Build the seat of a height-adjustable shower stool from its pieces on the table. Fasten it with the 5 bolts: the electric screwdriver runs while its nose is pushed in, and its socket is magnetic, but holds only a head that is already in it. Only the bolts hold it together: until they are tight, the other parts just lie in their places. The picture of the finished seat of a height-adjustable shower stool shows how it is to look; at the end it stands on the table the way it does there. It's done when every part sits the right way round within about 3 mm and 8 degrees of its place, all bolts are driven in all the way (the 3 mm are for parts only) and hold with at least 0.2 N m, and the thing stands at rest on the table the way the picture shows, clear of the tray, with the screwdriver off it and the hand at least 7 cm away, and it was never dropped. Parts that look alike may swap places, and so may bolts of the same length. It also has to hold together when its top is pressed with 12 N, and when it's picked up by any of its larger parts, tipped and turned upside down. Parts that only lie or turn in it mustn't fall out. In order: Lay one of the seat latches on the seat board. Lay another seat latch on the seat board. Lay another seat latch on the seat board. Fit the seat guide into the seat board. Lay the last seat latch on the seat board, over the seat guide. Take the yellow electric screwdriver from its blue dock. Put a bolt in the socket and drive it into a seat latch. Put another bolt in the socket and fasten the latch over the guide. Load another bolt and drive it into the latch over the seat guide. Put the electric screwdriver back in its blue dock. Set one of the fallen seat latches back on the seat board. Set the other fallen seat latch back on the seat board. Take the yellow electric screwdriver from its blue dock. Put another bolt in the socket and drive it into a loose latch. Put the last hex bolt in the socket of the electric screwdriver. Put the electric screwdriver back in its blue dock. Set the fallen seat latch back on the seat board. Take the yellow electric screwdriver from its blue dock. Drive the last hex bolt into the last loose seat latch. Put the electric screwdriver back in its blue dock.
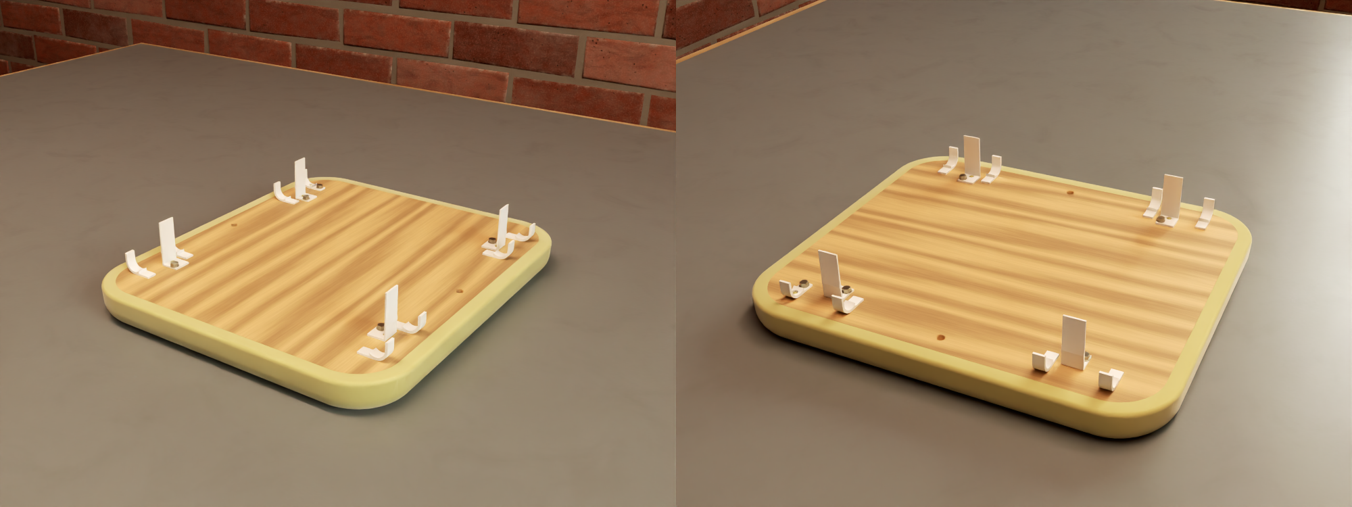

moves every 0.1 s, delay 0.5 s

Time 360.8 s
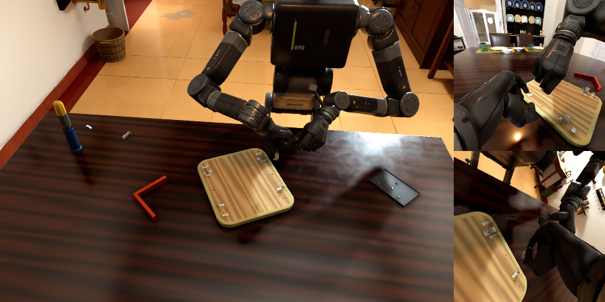C542 R541705468515596478575504566000t518539607i519551608m506545562r490543556l478541551e479673519 L558702476430570484506527596013t518473606i517433607m507456574r490460566l479461560e667696527

R494500493504516509500
R495500493504516509500
R495500493504516509500
R494500492503516508500
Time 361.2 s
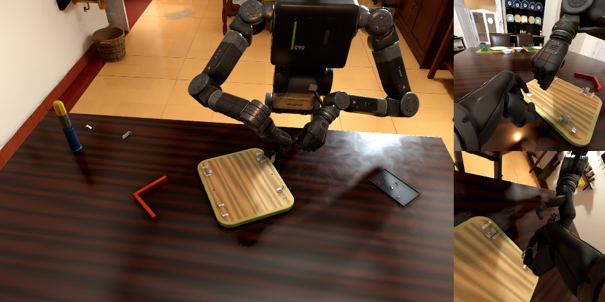C542 R538705466497599484587510548000t518539607i519551608m506545562r490543556l478541551e480672517 L558702476430570484506527596013t518473606i517433607m507456574r490460566l479461560e667696527

R494501492502517508500
R494501493502517508500
R494500493502517507500 L500500499500500499500
R493500492502517507500 L498505491499501495500
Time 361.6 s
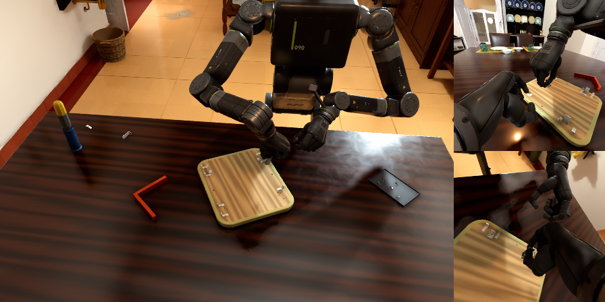C542 R535706463482598493594520527000t518539607i519551608m506545562r490543556l478541551e481670514 L558702476430570484506527596013t518473606i517433607m507456574r490460566l479461560e667696527

R494501492501517507500 L495510482499502491500
R494501492501517507500 L494514474499503487500
R493501493501518507500 L494516470498504484500
R493501493501518507500 L495516469498505482500
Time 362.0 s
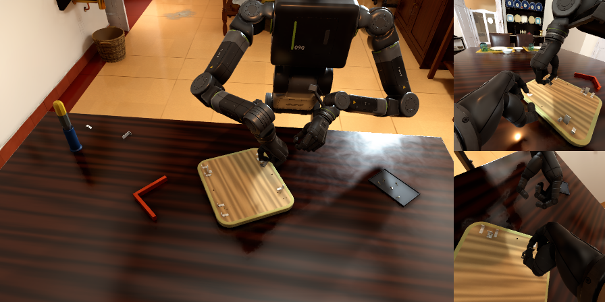C542 R532707460470595504595530504000t518539607i519551608m506545562r490543556l478541551e482668512 L558702476430570484506527596013t518473606i517433607m507456574r490460566l479461560e667696527

R493501493501517507500 L494514471499505482500e484481466
R492501493500517506500 L495512473500506483500
R492501494500518506500 L495510473500507483500
R492501494499518506500 L494507475501508484500
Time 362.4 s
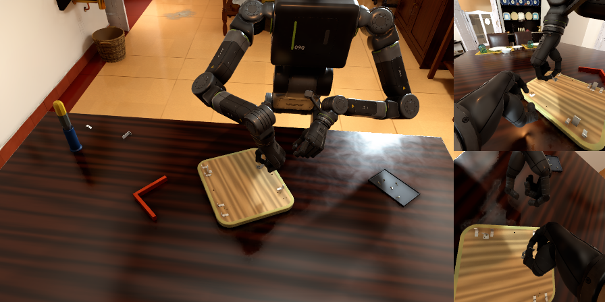C542 R529707457463592515590540481000t518539607i519551608m506545562r490543556l478541551e483667511 L557706469439577485511527596013t518473606i517433607m507456574r490460566l479461560e663694520

R493500493499518506500 L492504477501508484500
R493500493499517506500 L492501479501509485500
R493500493498517506500 L492498481502510485500
R493500494497518506500 L493495483502511486500
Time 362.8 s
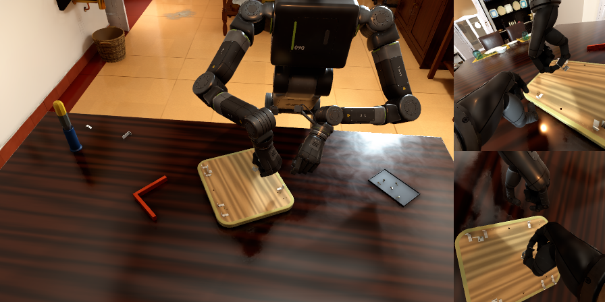C542 R526708454460588526578548460000t518539607i519551608m506545562r490543556l478541551e484666510 L555714456459591488526524594013t518473606i517433607m507456574r490460566l479461560e656686506

R492500494497518505500i503487490 L493494485502510488500
R492500494497518505500 L495494489502508492500
R492500494497518505500t503513493e499496498 L497494494502506495500
R493500494496517505500 L499496498
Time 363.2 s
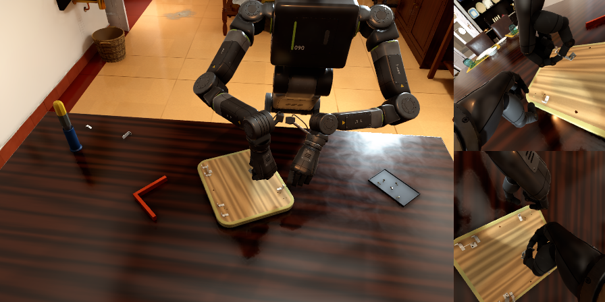C542 R522708451461584536560554441000t518539607i519551608m506545562r490543556l478541551e485666509 L552716446480598493542515590013t518473606i517433607m507456574r490460566l479461560e647677495

R493500494496517505500 L500498500500501499500
R493501494496518505500t503513492
R493500493496518505500
R492500493495518505500
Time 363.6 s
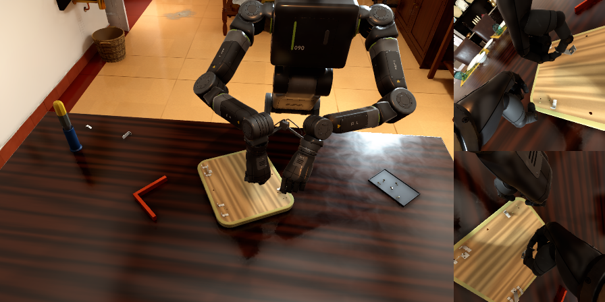C542 R519709448465583543538555425000t518539607i519551608m506545562r490543556l478541551e485665509 L550715439497600498556503583013t518473606i517433607m507456574r490460566l479461560e638669488

R491500494495518504500
R491500495494517504500
R492499495494517504500
R492499495493517504500
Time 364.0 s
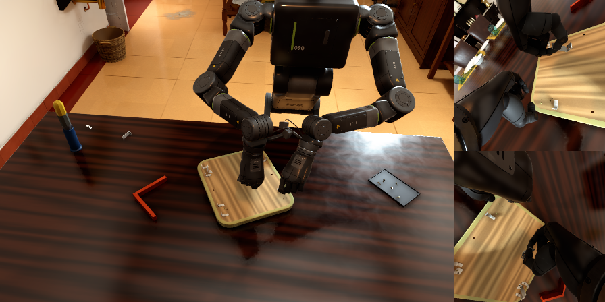C542 R516710445471583547513552416000t518539607i519551608m506545562r490543556l478541551e485665508 L549714438500600499558501581013t518473606i517433607m507456574r490460566l479461560e637667487

R493500495493517504500
R493500495493517504500
R493499495492517503500
R493499496492516503500
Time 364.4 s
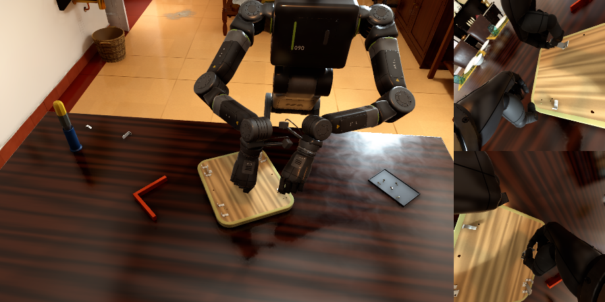C542 R513710442479586547487545412000t518539607i519551608m506545562r490543556l478541551e486665508 L549714438500600499558501581013t518473606i517433607m507456574r490460566l479461560e637667487

R492500496492517504500
R493501496492517504500
R493500496491516503500
R493500495491516503500
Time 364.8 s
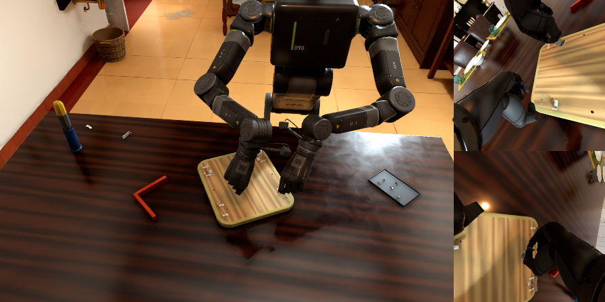C542 R510711439486589543463535414000t518539607i519551608m506545562r490543556l478541551e486666509 L549714438500600499558501581013t518473606i517433607m507456574r490460566l479461560e637667487

R492500495490516503500
R493500495490515503500
R493500495489515503500e501501500
R494500495489515503500
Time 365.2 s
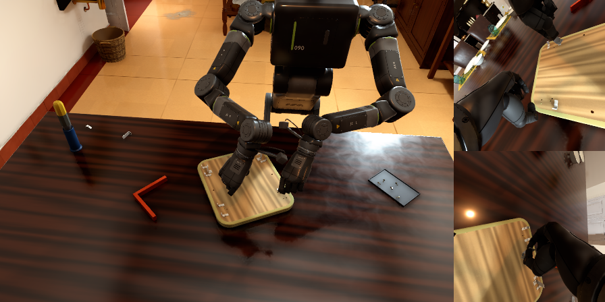C542 R506712436491593535441523423000t518539607i519551608m506545562r490543556l478541551e486668510 L549714438500600499558501581013t518473606i517433607m507456574r490460566l479461560e637667487

R493500495489515503500
R493500495489515503500
R493499495488515503500
R494500496488515503500
